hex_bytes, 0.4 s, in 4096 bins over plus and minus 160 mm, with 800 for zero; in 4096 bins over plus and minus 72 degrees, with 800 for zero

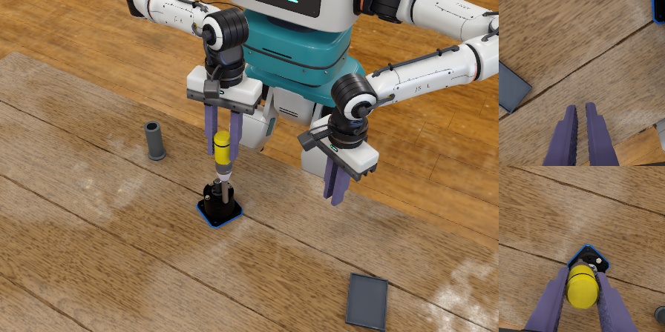R -49 720 693, -5 99 -11, -93 0 36, 34. L 174 796 640, 0 100 0, -58 0 81, 12. Base. Camera 945, 0 74 67, 100 0 0

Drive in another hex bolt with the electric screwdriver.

7FB7FC818800800800D02800800800800800800E7D800800800
